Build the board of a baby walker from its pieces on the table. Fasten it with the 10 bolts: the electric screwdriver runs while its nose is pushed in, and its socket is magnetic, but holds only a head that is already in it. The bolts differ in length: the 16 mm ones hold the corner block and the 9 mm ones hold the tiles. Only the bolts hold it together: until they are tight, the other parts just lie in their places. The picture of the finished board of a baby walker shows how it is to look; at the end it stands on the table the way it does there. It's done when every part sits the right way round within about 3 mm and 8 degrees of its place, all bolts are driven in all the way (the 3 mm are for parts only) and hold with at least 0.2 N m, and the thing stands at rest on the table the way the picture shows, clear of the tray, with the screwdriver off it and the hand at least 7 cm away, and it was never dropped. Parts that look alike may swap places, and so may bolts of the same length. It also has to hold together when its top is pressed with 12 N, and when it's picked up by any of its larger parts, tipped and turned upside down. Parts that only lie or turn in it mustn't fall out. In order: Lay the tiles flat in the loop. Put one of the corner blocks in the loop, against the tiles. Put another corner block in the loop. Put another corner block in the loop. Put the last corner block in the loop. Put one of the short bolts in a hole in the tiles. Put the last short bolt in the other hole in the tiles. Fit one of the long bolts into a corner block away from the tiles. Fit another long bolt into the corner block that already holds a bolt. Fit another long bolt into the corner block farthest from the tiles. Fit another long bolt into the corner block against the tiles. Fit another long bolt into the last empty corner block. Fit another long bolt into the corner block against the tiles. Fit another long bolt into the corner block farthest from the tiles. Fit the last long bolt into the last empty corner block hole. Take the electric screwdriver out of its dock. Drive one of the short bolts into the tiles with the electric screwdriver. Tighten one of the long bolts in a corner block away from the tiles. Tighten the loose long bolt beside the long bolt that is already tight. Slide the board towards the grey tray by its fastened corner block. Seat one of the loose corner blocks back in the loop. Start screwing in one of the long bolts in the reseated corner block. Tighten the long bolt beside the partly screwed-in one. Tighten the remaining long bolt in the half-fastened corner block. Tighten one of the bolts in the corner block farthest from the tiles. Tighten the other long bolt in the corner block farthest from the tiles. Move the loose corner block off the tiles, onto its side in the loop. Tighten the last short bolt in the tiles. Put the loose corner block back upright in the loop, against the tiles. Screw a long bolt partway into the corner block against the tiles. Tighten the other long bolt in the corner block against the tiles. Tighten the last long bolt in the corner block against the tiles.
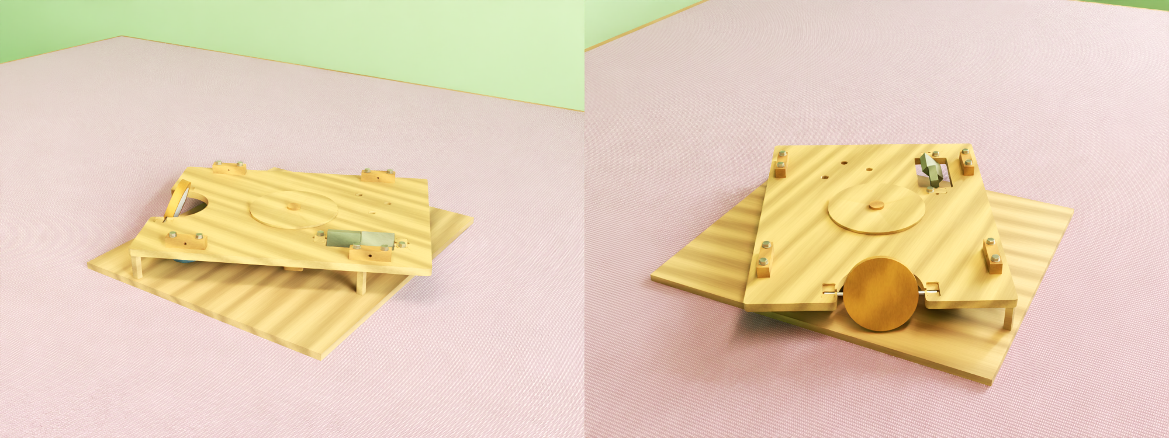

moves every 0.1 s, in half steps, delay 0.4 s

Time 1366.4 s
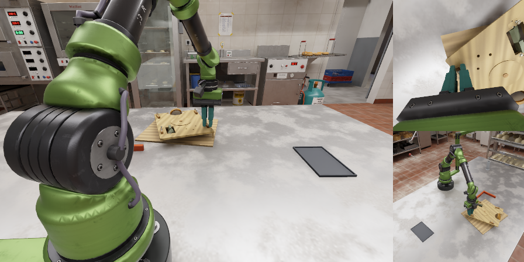C526 R504571401501600500401501513012e479472341

R501500501500422500500
R503500503500422500500
R504500501500424500500
R503500503499424499500
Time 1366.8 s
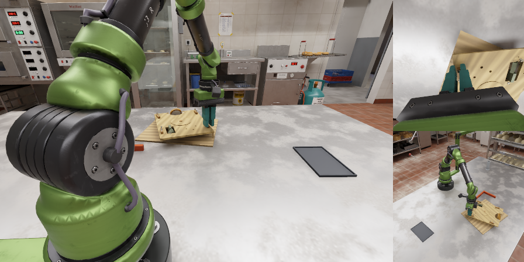C526 R505571401500600500410500457012e483472339

R502500504499422499500
R502500504500422500500
R500500503500422500500
R500500503500422500500
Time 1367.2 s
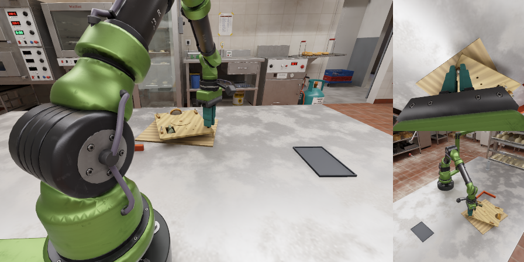C526 R506571402500600500447500415012e487472338

R499500504500422500500
R499500504500424500500
R499500501500426500500
R499500501500440500500
